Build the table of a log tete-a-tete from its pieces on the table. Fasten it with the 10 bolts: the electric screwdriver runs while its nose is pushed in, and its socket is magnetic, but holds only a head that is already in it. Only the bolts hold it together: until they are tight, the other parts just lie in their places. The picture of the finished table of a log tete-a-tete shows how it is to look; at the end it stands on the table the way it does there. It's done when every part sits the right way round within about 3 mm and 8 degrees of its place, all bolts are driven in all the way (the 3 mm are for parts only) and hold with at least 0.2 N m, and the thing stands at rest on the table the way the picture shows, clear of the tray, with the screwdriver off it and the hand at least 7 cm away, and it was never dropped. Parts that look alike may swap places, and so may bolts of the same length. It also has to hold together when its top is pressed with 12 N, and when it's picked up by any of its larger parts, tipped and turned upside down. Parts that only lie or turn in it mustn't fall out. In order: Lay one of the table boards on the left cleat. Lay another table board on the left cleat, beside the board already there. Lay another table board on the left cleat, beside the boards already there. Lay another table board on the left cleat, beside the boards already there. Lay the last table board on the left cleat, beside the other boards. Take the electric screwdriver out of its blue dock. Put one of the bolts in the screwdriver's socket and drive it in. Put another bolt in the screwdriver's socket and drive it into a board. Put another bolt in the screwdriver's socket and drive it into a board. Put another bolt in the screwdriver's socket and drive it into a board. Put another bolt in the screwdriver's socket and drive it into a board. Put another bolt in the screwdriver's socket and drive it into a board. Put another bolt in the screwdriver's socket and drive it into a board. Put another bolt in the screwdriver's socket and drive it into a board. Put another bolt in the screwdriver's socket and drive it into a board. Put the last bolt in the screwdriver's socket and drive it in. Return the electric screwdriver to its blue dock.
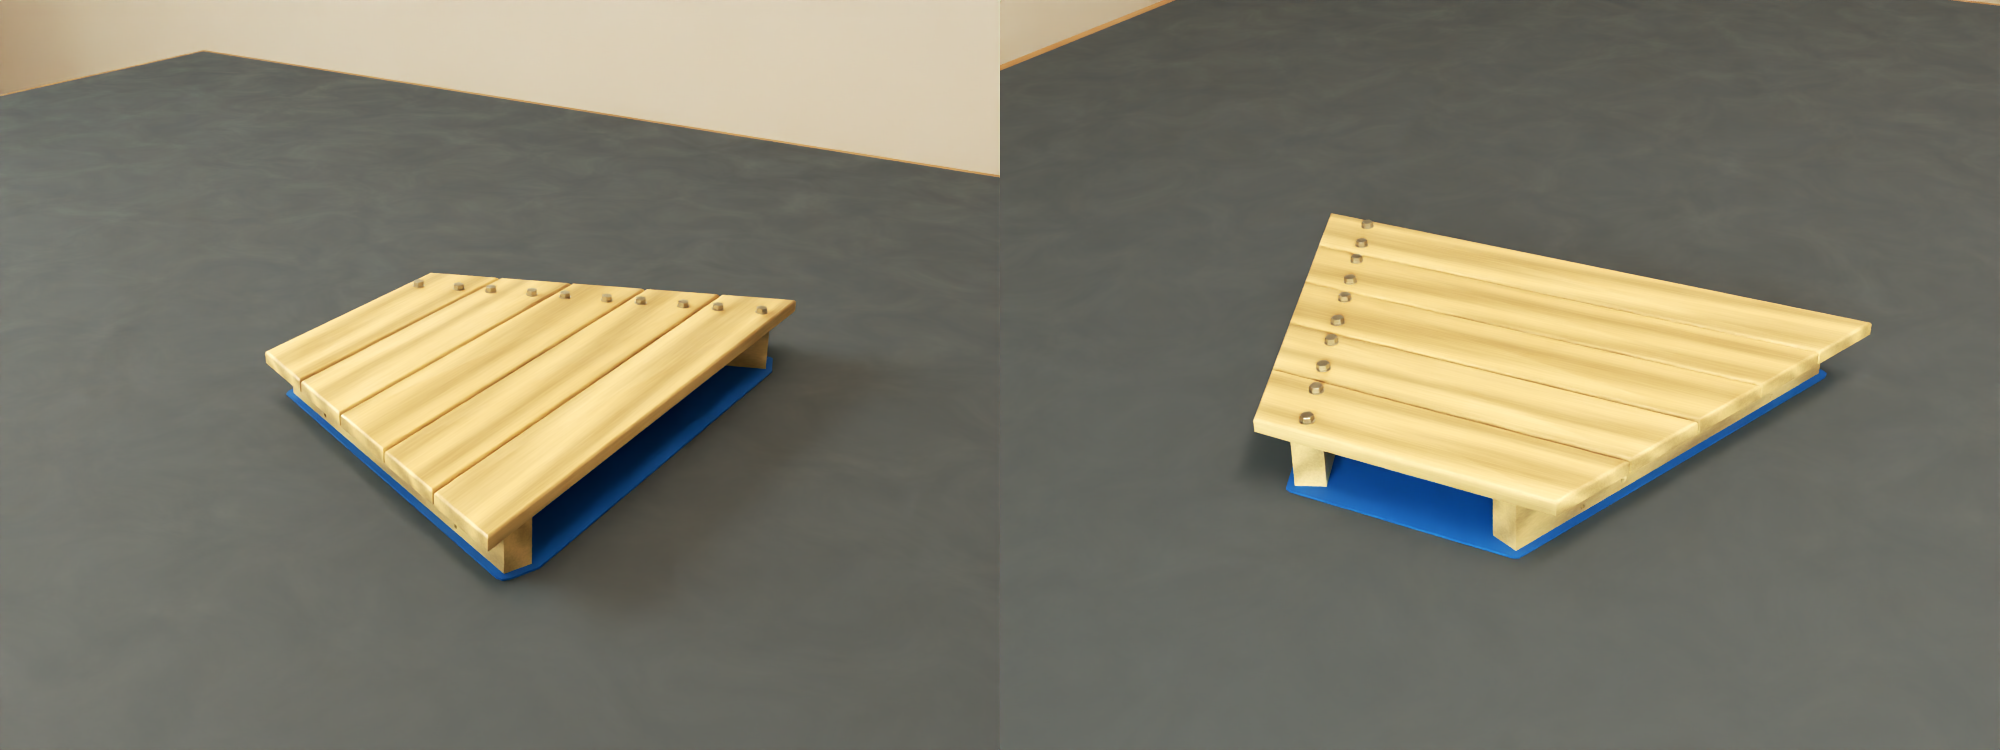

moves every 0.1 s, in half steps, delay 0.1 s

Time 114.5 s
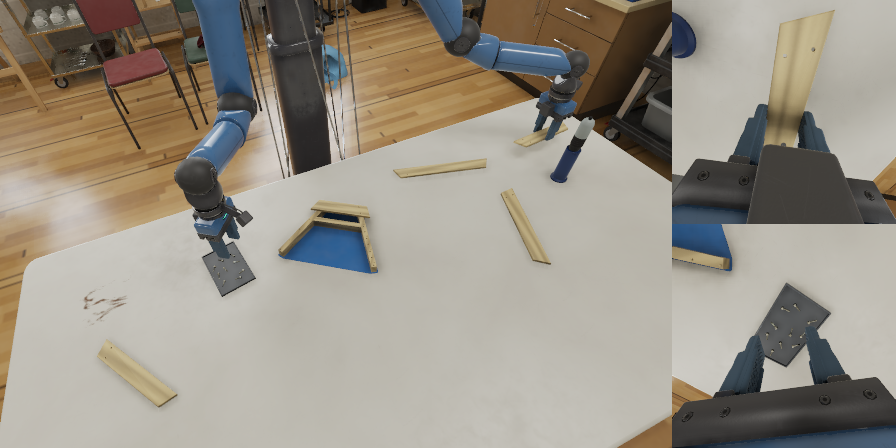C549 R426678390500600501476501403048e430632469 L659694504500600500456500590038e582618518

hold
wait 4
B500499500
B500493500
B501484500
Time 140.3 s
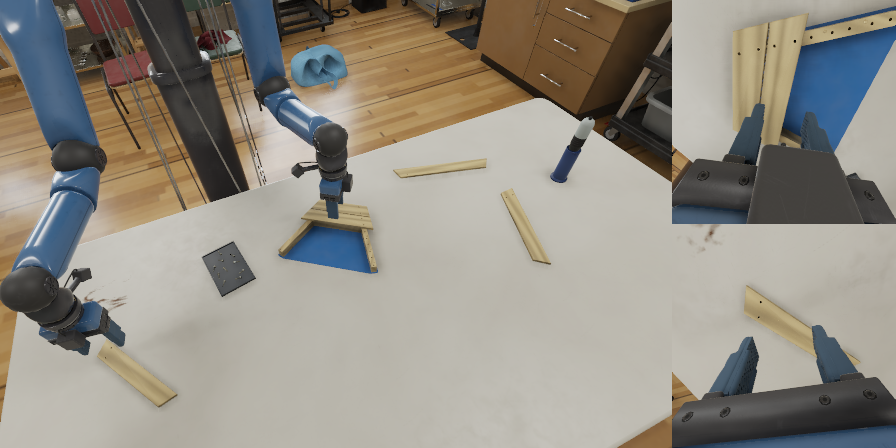C549 R368686332500600500596500528062e355624412 L491687424499600501476500403044e450634492

R523506477500444500500
R523508479500444500500
R523508481498446500500
R521504481498450500500
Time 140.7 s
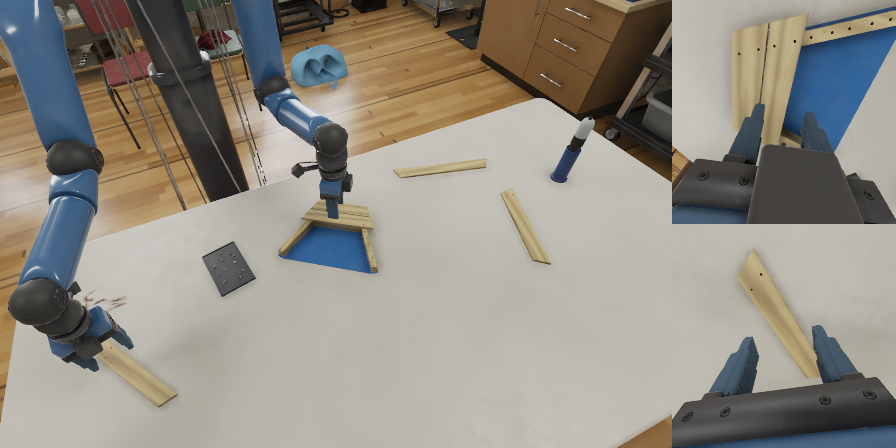C549 R373688328500600501575500566062e357620406 L491687424499600501476500403044e450634492

R517504485500458500500
R512502489500472500500
R508502494500484500500
R504500496500492500500
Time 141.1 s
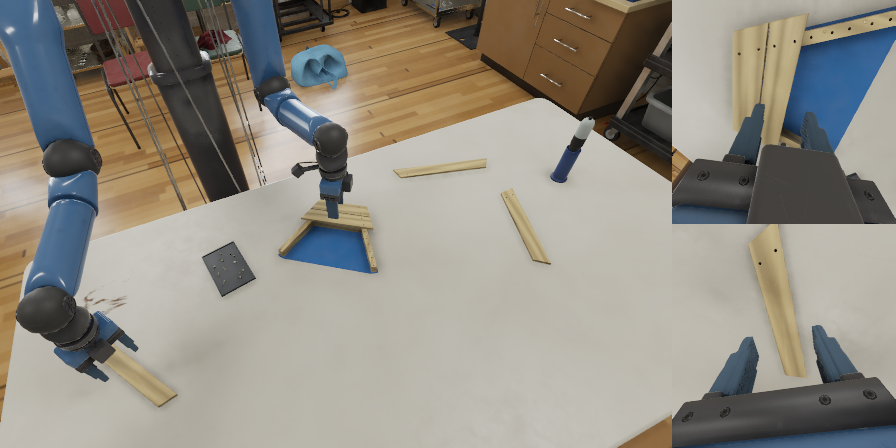C549 R376689325500600500554500584062e359617402 L491687424499600501476500403044e450634492

hold
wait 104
R500500500
R498506500
R498518500
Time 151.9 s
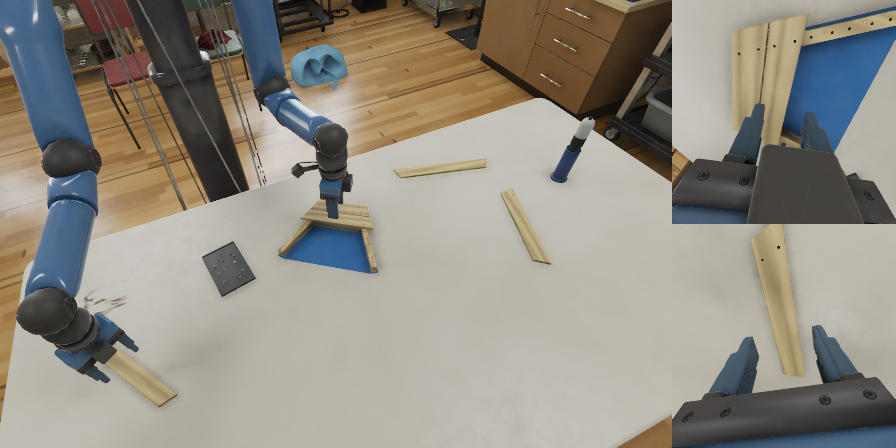C549 R377689324500600500553500585062e360617401 L491687424499600501476500403044e450634492

R498534500
R500548502
R500552500
R500550498
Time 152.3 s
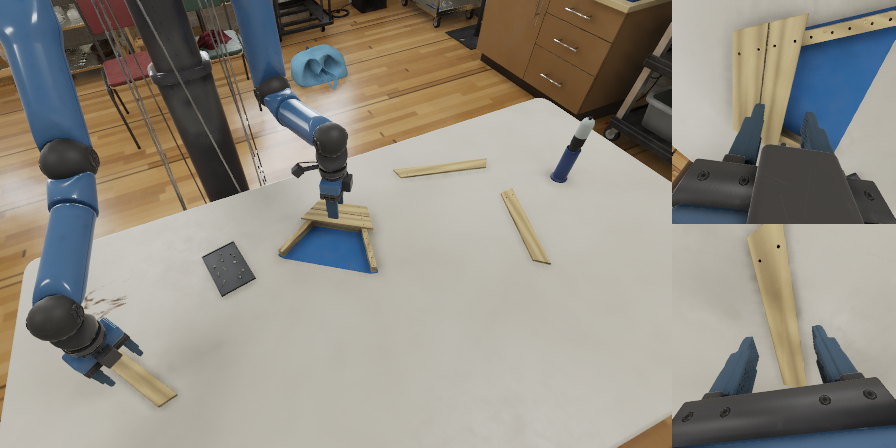C549 R376697324500600501553500585062e360615399 L491687424499600500476500403044e450634492

R500538498
R500524500
R500514500
R500508502
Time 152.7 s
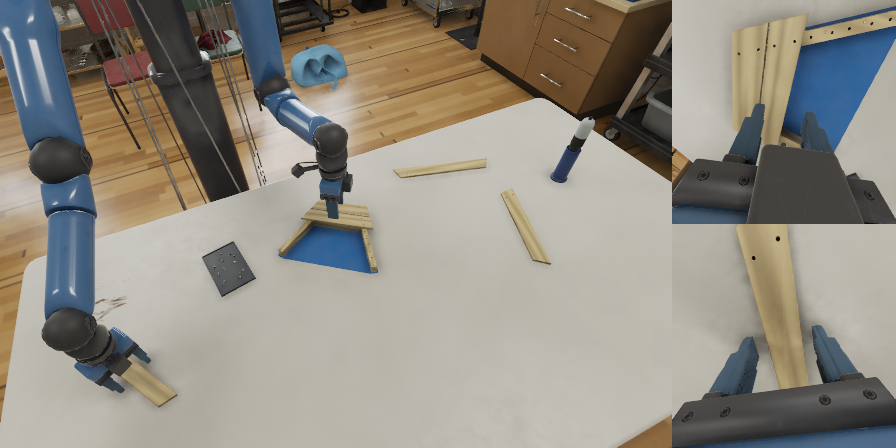C549 R376705324500600501553500585062e361611394 L491687424499600501476500403044e450634492

R500502500498500498460
R500502502500500498460
R500502502500500500460
hold
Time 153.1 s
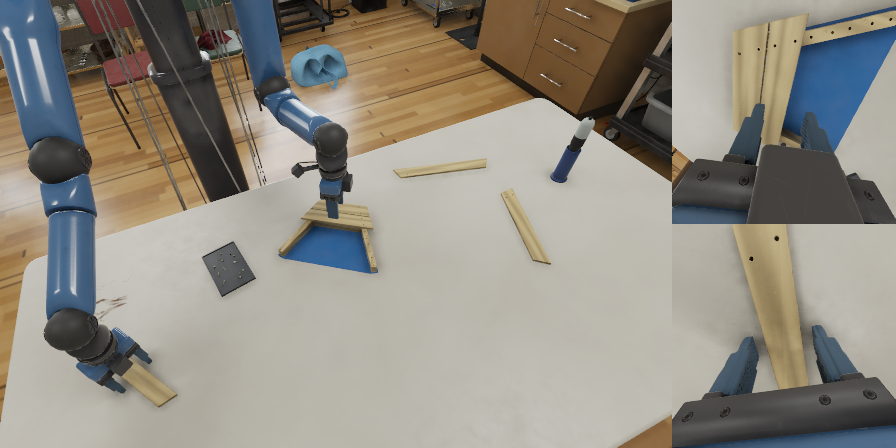C549 R377706324501600500553500585062e361610394 L491687424499600500476500403044e450634492

hold
R500502500500500500460
R498502500500500500461
hold
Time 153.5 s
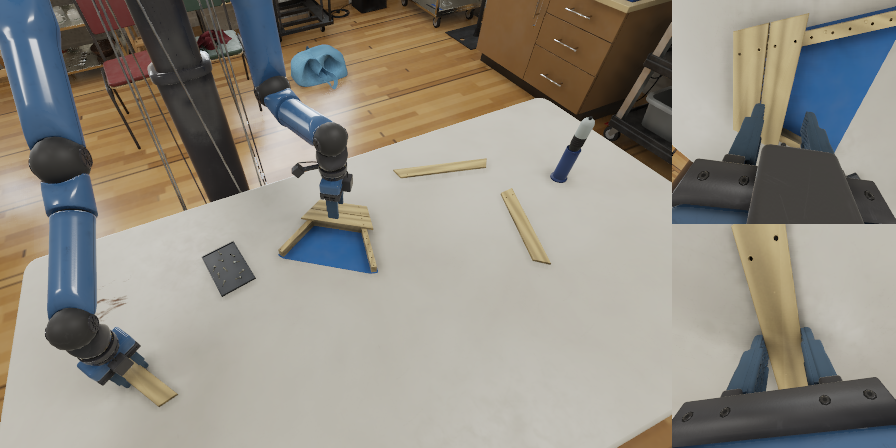C549 R377706324500600500553500585038e361611394 L491687424499600500476500403044e450634492

hold
hold
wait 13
R498498500
R498490500
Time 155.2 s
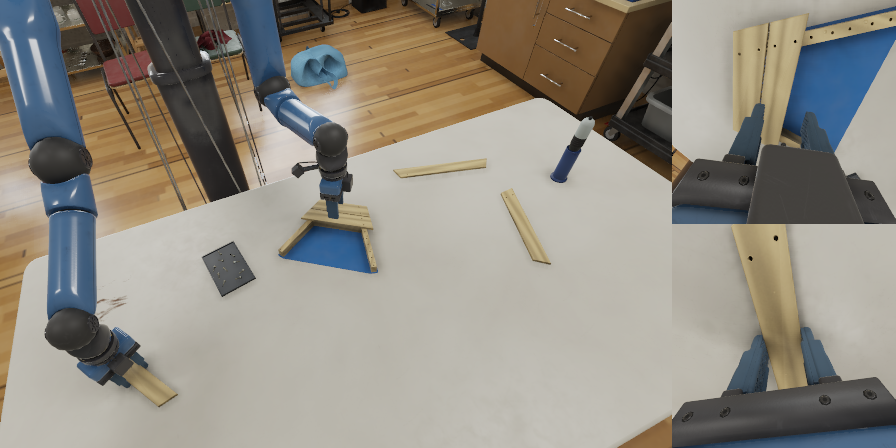C549 R377706324500600500553500585038e361611394 L491687424499600500476500403044e450634492

R500480500
R500466498
R500458498
R500456500 L500500500
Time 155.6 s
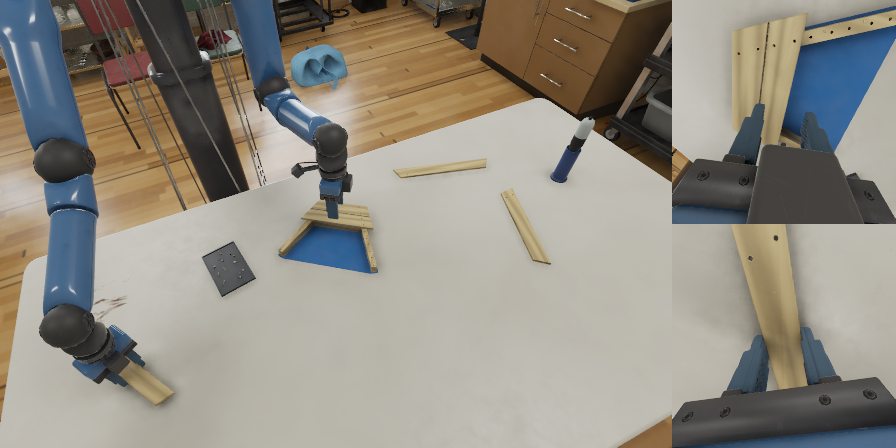C549 R376702324500600499553500585038e360614397 L491687424499600501476500403044e450634492

R500462502
R500474502
R500484500
hold
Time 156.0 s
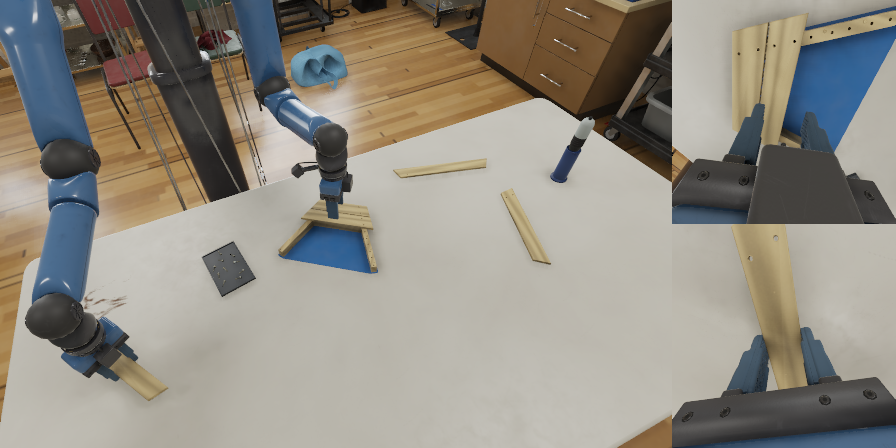C549 R376694324500600499553500585038e360616401 L491687424499600501476500403044e450634492

hold
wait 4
B500501500
B500505500
B500512500
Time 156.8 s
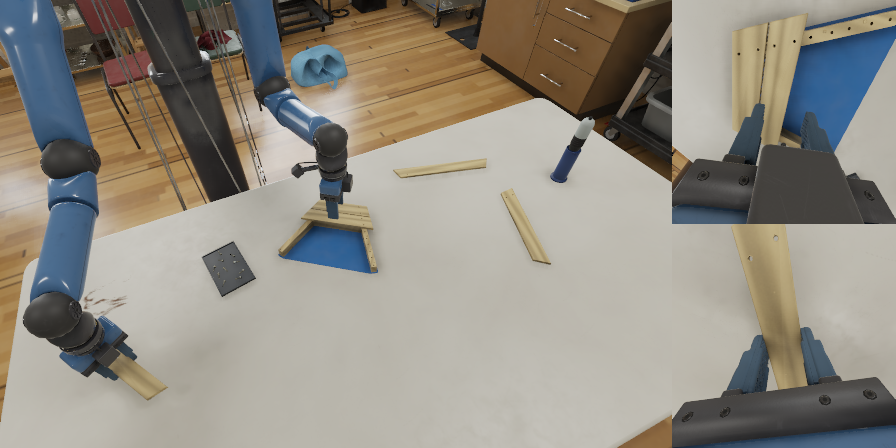C549 R376693324500600500553500585038e360616401 L491687424499600501476500403044e450634492

B500520500
B500527500
B500533501
B499539501
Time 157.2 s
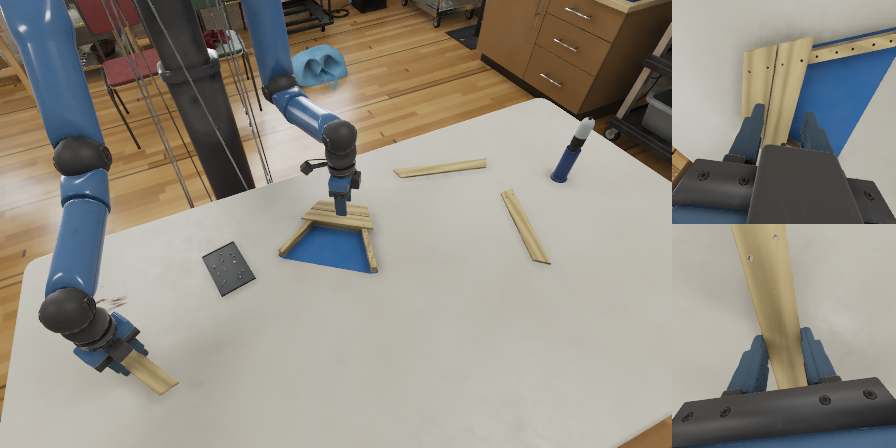C549 R384693327501600500553500585038e367616404 L498687426500600501476501403044e457634495

B499545500
B500549500
B500553501
B499556501
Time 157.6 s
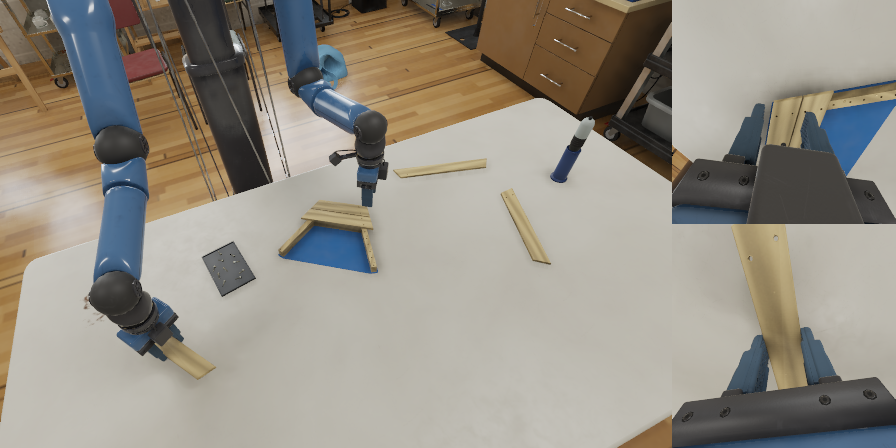C549 R402693335500600500552500585038e386616411 L517687434500600501476500403044e476634502

B499559501
B500561501
B500562501
B499561500
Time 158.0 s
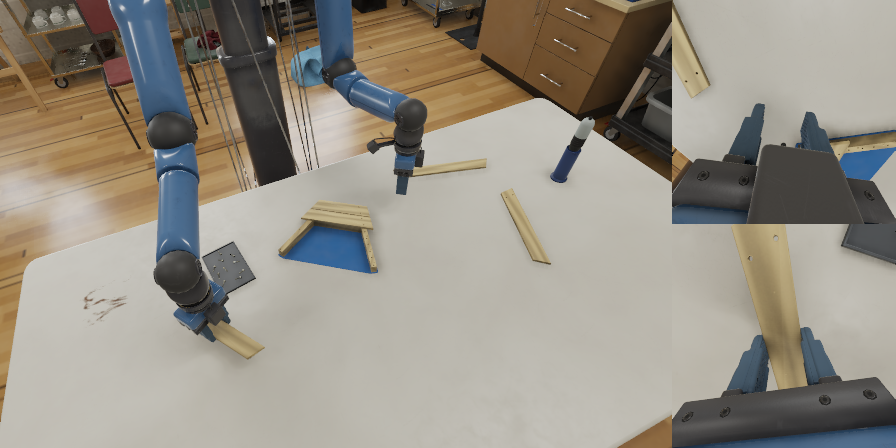C549 R427693345500600500552500585038e410616421 L541687445499600501477500403044e500634513

B499560500
B500558501
B500556501
B500552501
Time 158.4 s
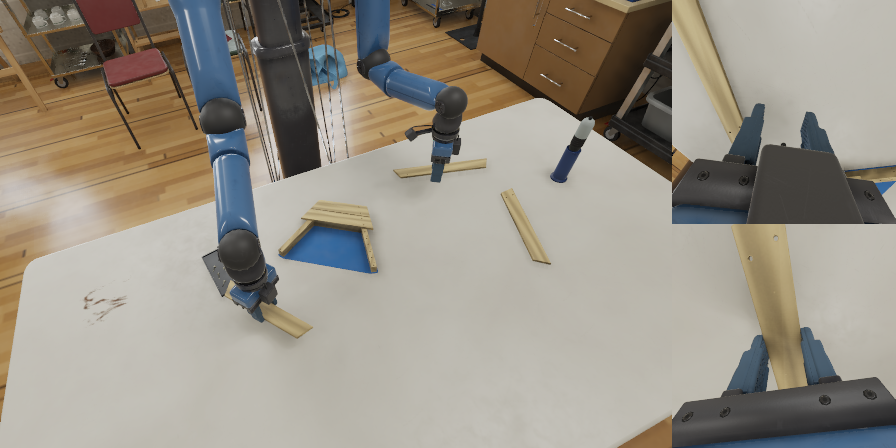C549 R453693355500600500552500585038e435616432 L567687455499600500477500403044e525634523

B499548501
B499543501
B500538500
B500531500
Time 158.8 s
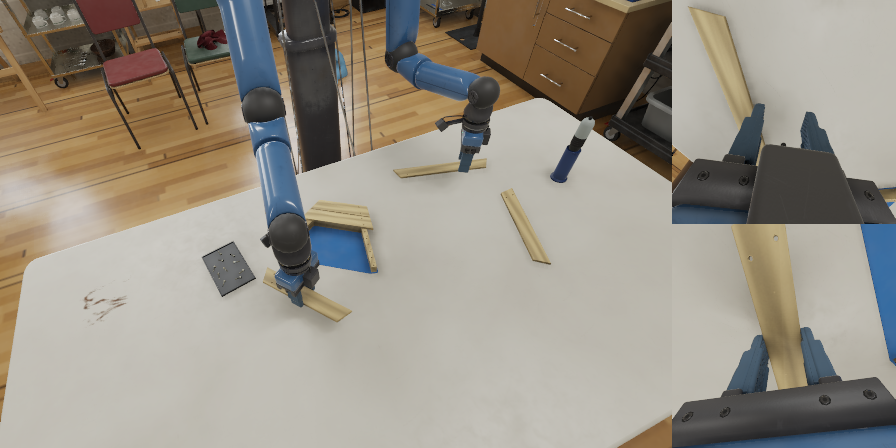C549 R474693364500600500552500586038e456616440 L587687464499600500477500403044e545634532

B500525500
B500518500
B500511500
hold
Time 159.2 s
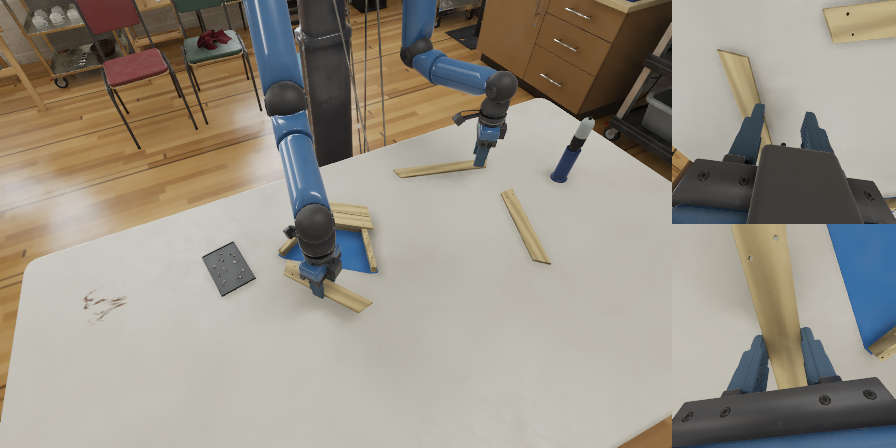C549 R484693368500600499552500586038e467616444 L598687469499600500477500403044e556634536

hold
hold
hold
hold
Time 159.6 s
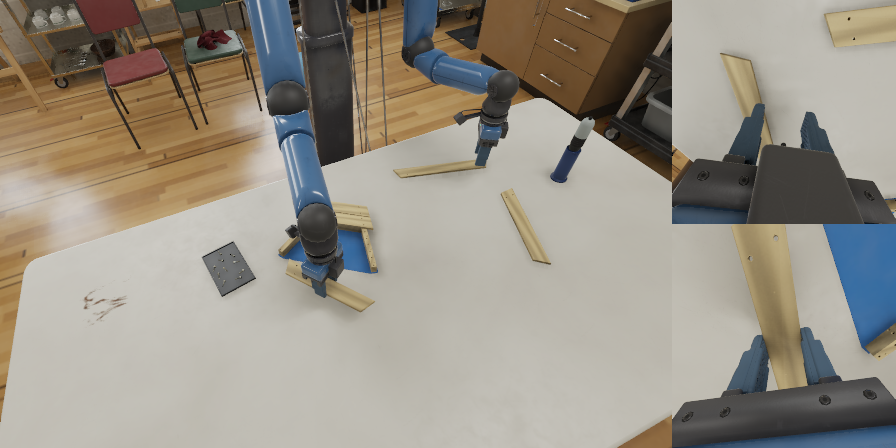C549 R485693368500600500552500586038e467616445 L598687469499600501477500403044e556634536

hold
hold
hold
hold
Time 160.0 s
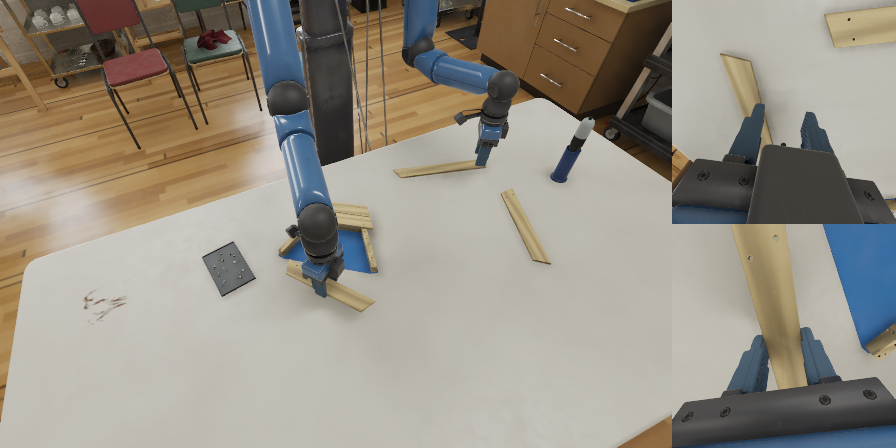C549 R485693368500600500552500586038e467616445 L599687469499600500477500403044e557634536

hold
hold
hold
hold
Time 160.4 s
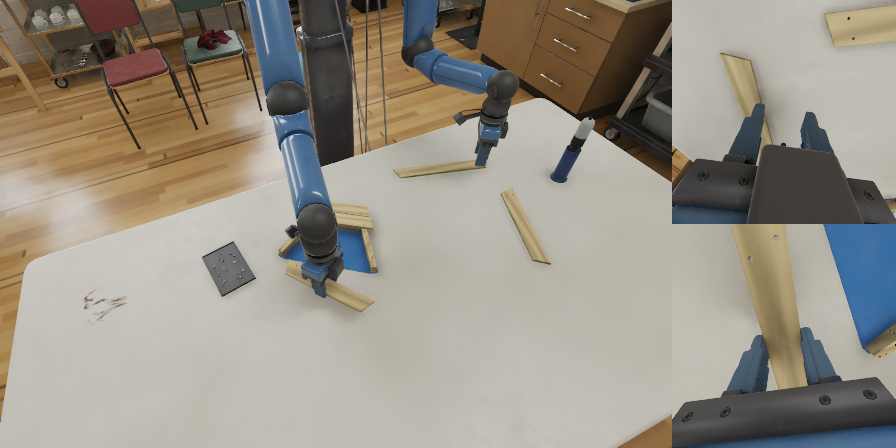C549 R485693368500600500552500586038e467616445 L598687469499600501477500403044e556634536

hold
hold
R500500502500502500500
R500500504500508500500
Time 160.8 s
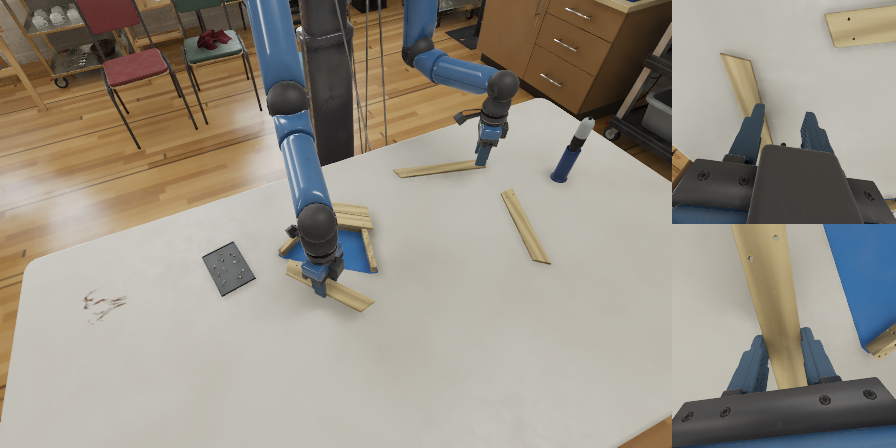C549 R485693368500600500552500585038e467616445 L598687469499600501477500403044e556634536

R502498510500516500500
R503498518500528500500
R503498524500540500500
R505498528500548500500
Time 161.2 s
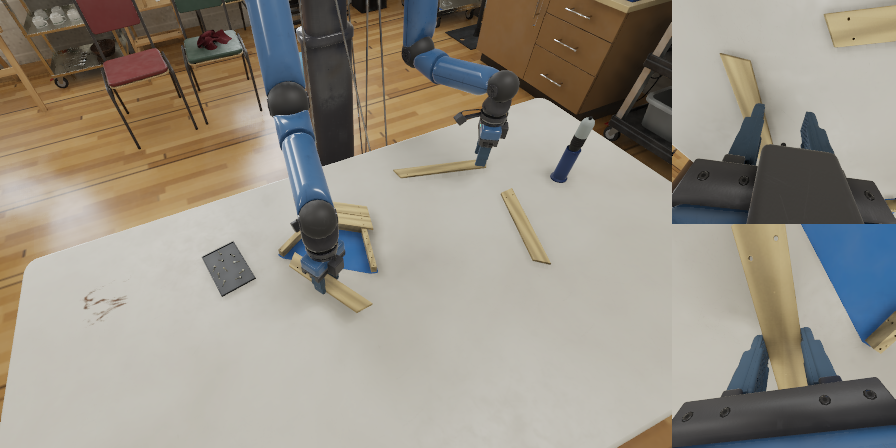C549 R485693371500600500566500575038e467618447 L598687469499600501477500403044e556634536

R507498532500554500500
R505498532500556500500
R503498532500556500500
R503498532500556500500
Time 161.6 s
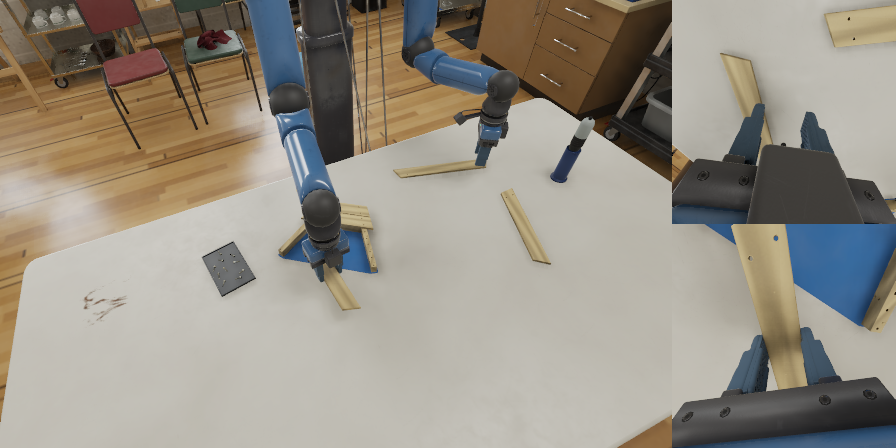C549 R486693378500600499591501542038e467623455 L598687469499600501477500403044e556634536

R505498532500556498500
R507498532502556498500
R507498532502556500500
R505498532500556500500
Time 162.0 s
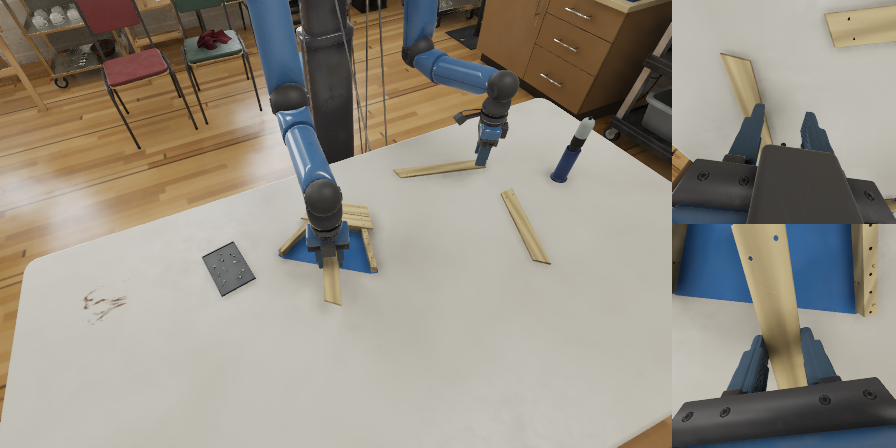C549 R487692385500600500600500499038e466626461 L598687469499600501477500403044e556634536

R503498532500556500500
R503498532500556500500
R503500532500556500500
R505500532500556500500
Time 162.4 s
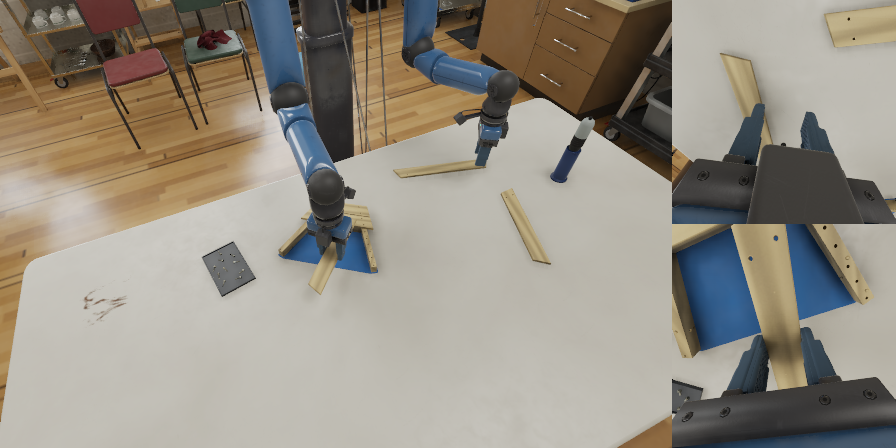C549 R488692392500600500590500457038e465629468 L598687469499600501477500403044e556634536

R505498532500556500500
R506498534500554500500
R506500534500554500500
R505500532500556500500
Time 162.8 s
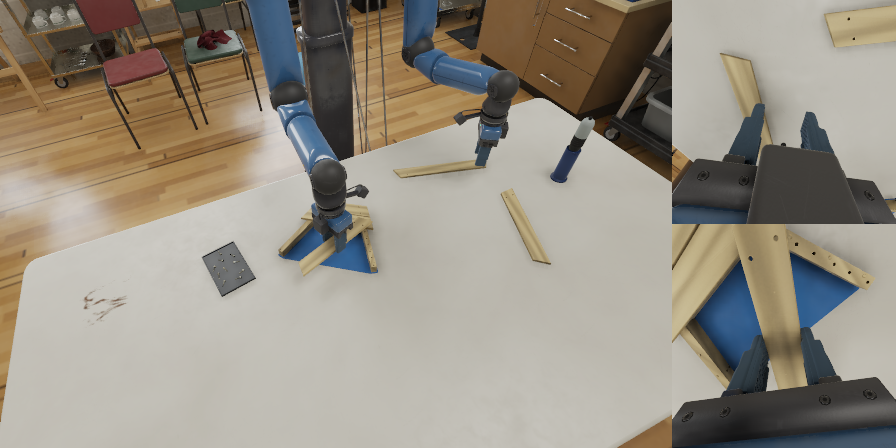C549 R489692400499600500564500423038e463631475 L598687469499600501477500403044e556634536

R505498532502556498500
R505496532500556498500
R506498534500556500500
R505498532500556500500
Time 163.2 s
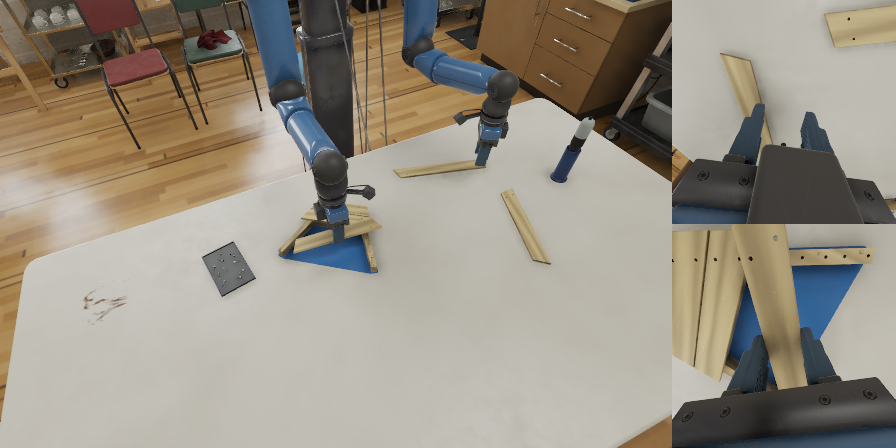C549 R491691407500600500525500403038e462632481 L598687469499600501477500403044e556634536

R505500530500554500500
R505504528502548500500
R503510522502540500500
R501518516500528500500
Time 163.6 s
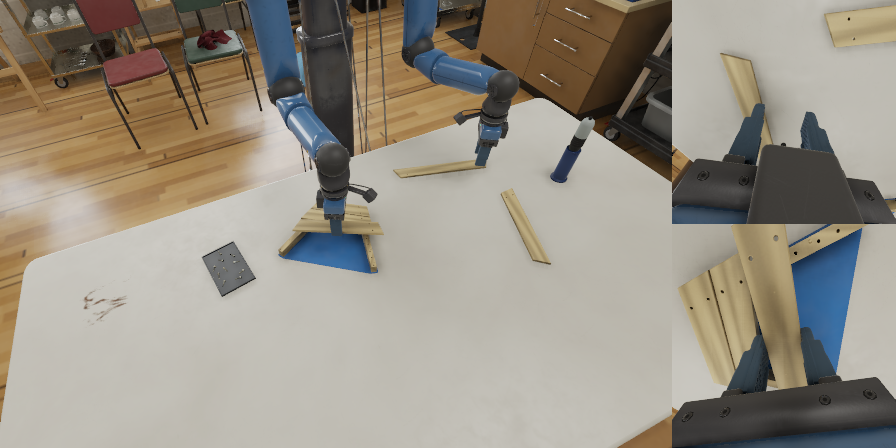C549 R492692414500600501486500401038e460633486 L598687469499600501477500403044e556634536

R502522510500516500500
R502516504
R502510500
hold
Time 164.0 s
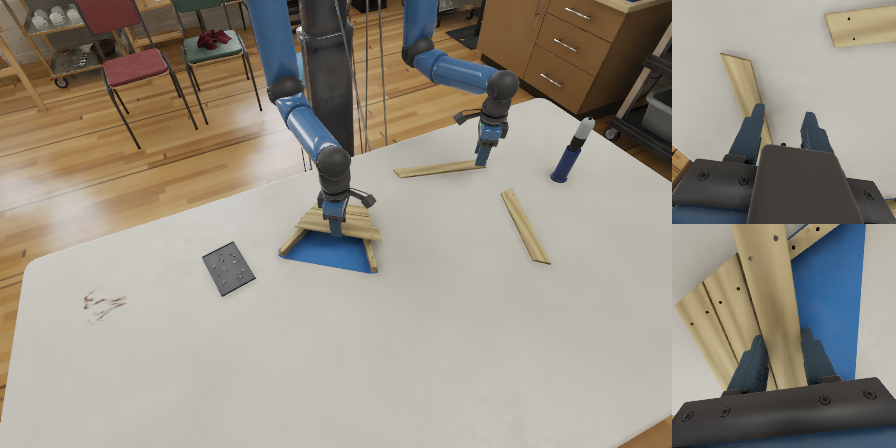C549 R492696416500600501476501403038e460634488 L598687469499600501477500403044e556634536

hold
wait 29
R498500500
R494502498
R488502497
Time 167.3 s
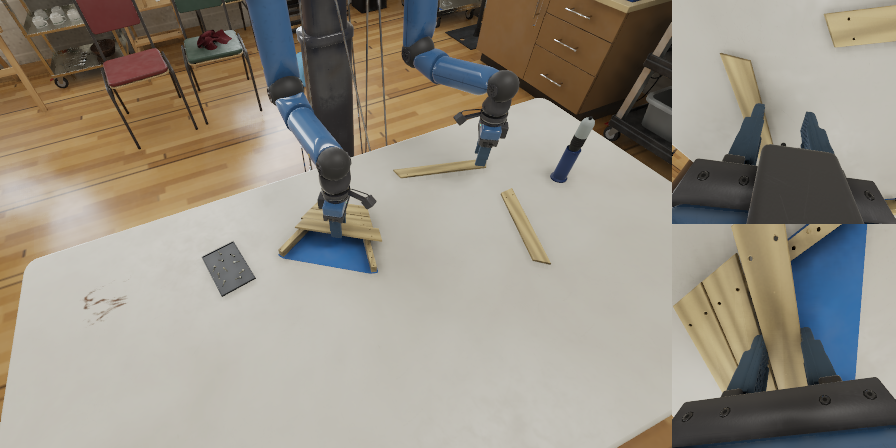C549 R492697415500600501476501403038e460634488 L598687469499600501477500403044e556634536

R484502495
R484504495
R488508497
R494508500
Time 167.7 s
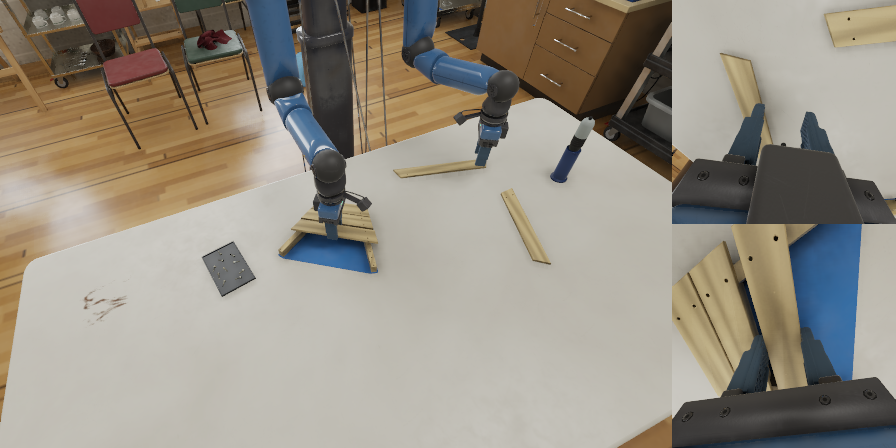C549 R489697414500600501476501403038e459634488 L598687469499600501477500403044e556634536

R498506500
R500506500500500500514
R500502500500500500506
hold
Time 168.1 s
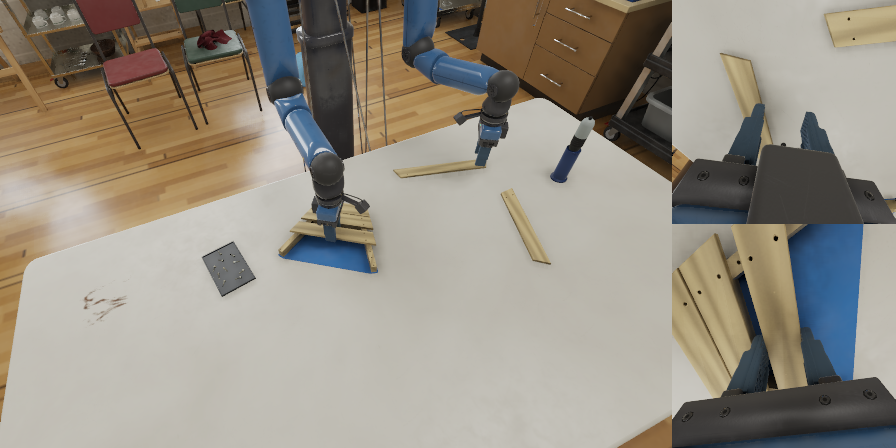C549 R488699414500600501476501403038e459634488 L598687469499600501477500403044e556634536

hold
R500500500
hold
hold
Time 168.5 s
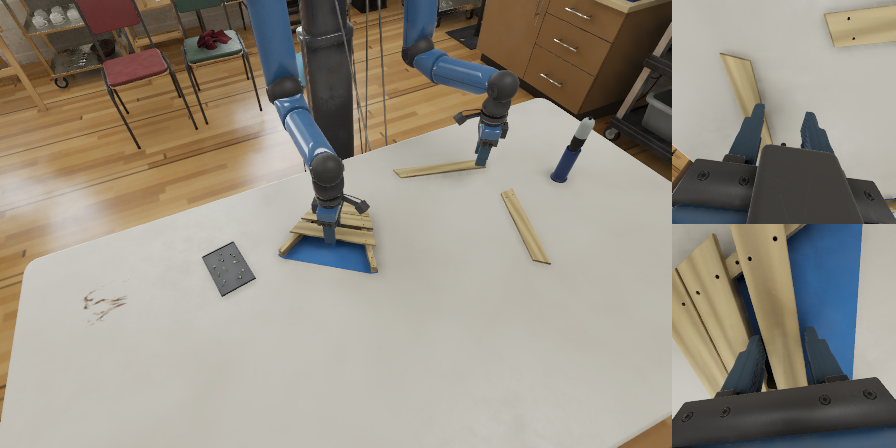C549 R488699414500600501476501403044e459634488 L598687469499600501477500403044e556634536

hold
R500500500502500500500
R500500500510500498500
R500498500518500495500
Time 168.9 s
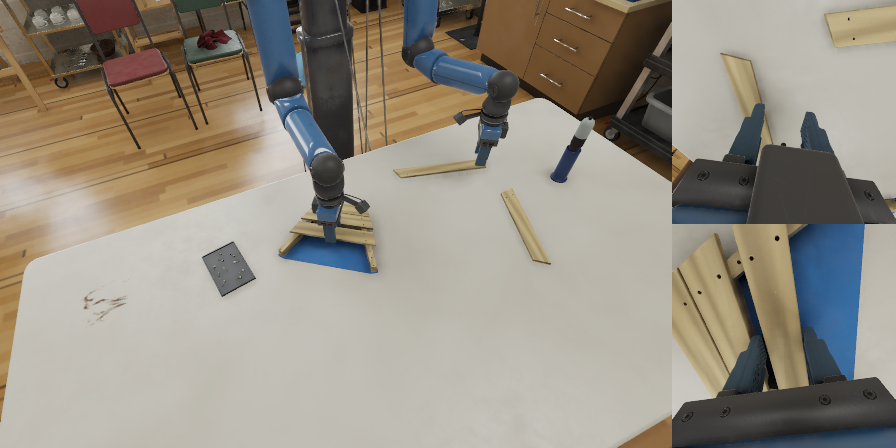C549 R488699414500600501476501403044e459634488 L598687469499600500477500403044e556634536

R498496500526500493500
R500496500528500493500
R500496502520500495500
R500496506512500497500
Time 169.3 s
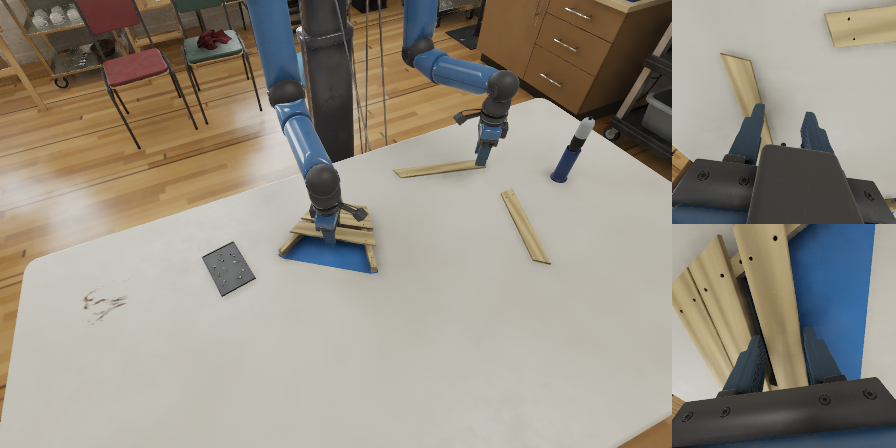C549 R488699414504598519477519405044e461632479 L598687469499600500477500403044e556634536

R503498512
R505498514
R503498512
R502500508
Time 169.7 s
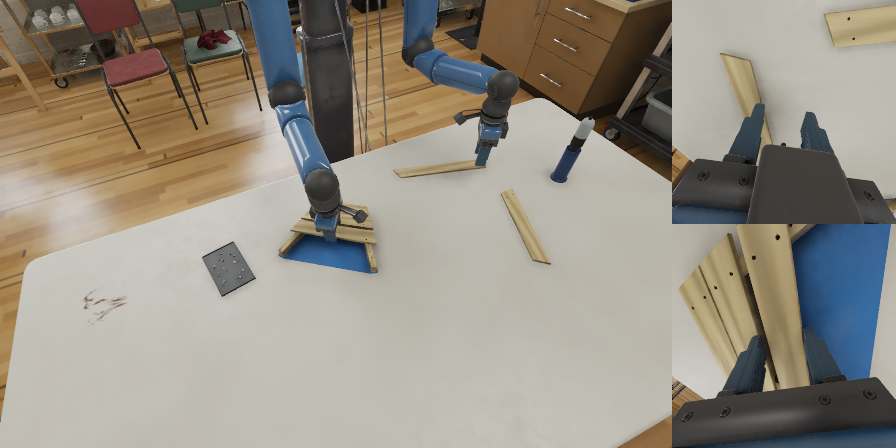C549 R489698416505597524477524406044e462632478 L598687469499600501477500403044e556634536

R502500506
R502500504
R500500504
R500500504
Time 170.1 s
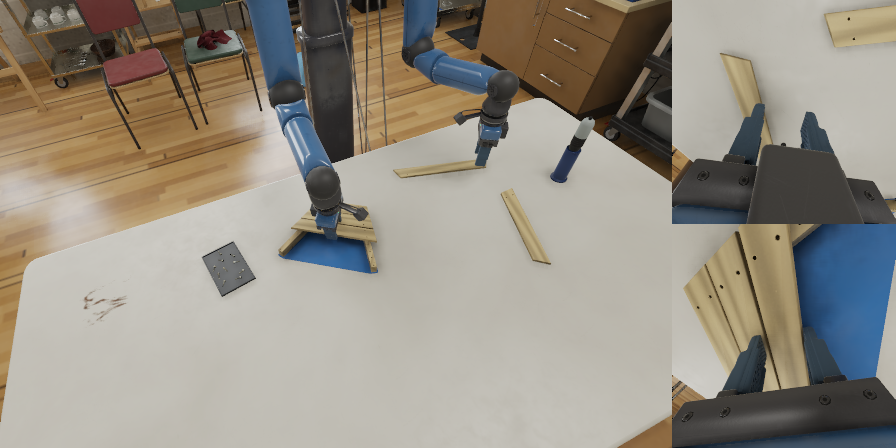C549 R489698418505597524477524406044e461632479 L598687469499600501477500403044e556634536

R500500502
hold
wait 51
L500500500500502500518
L504500492500506500500
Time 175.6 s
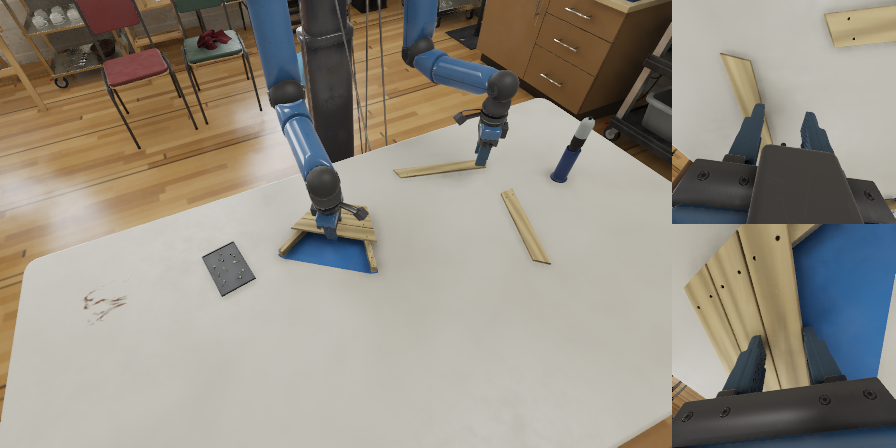C549 R489699418505597524477524406044e461632480 L598687469499600501477500403044e556634536

R500498498 L509500482500512500500
R500490496496500500500 L516500467500526500500
R500482494490500502500 L522502453500538500500
R500474492484500505500 L527502439500546500500
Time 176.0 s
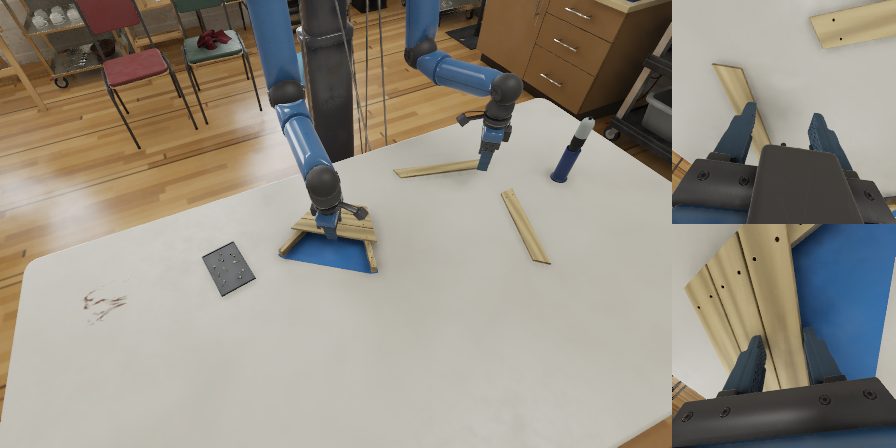C549 R489698418505597523477523406044e461632480 L600687465499600501466500406062e559634532

R498468490480500505500 L533502432498552500500
R498464490478500505500 L535502430498554500500
R498466492480500505500 L533502430500554500500
R498476494486500505500 L531502428498556500500
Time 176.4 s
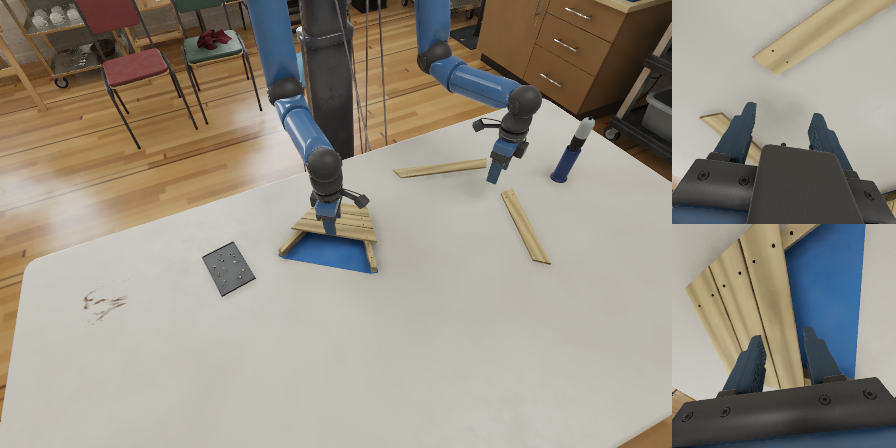C549 R489691416502600508476508403044e460633486 L607688450499600500433500426062e567631519

R498486496492500502500 L531502427498556500500
L529500427500554498500
L527500431498552498500
L525502439498548500500
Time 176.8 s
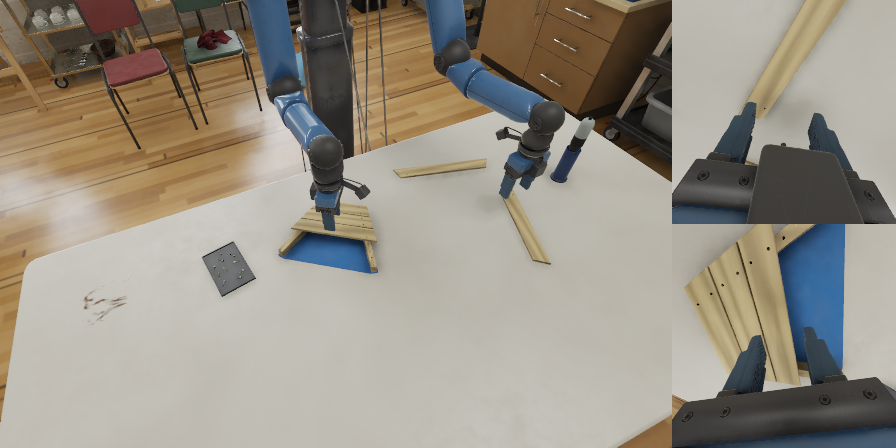C549 R488687415500600501476501403044e459634488 L614688434500600501408500461062e575625503

L526502449500542500500
L518500463500530500500
L511498477498516500500
L506498490498508500500
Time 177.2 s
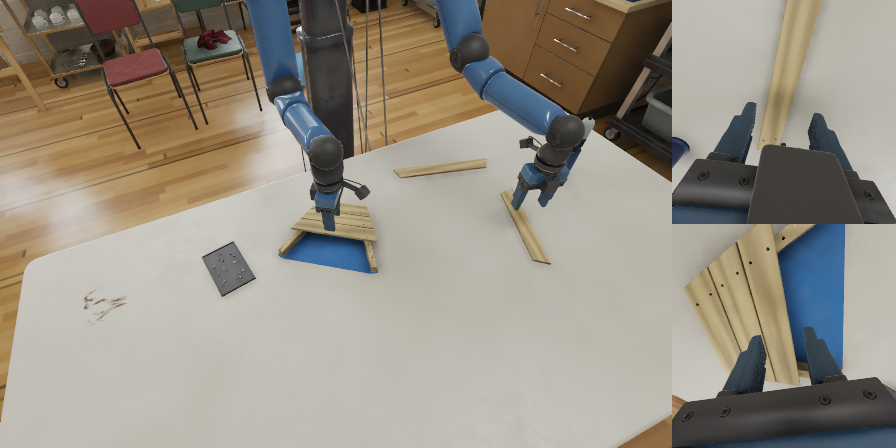C549 R488687414500600501476501403044e459634488 L619689422499600501400499491062e581616491

hold
hold
hold
hold
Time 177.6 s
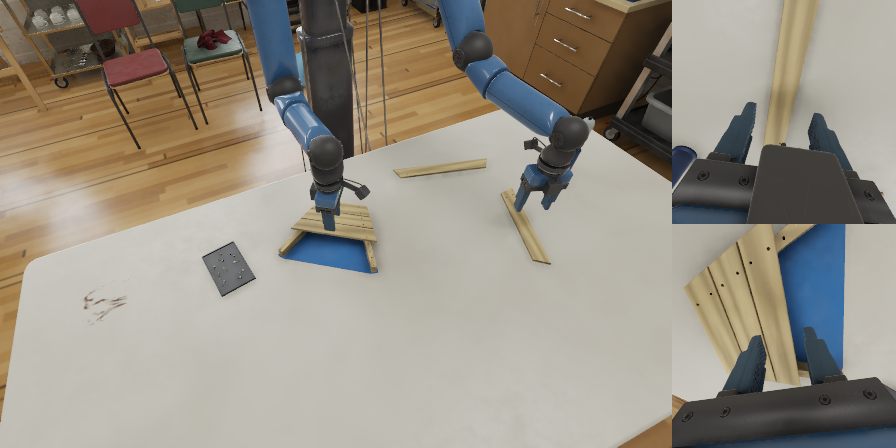C549 R488687415500600501476501403044e459634488 L620689421499600500400499495062e582615490

L500500500
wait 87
L500502500
L500510500
L498520500
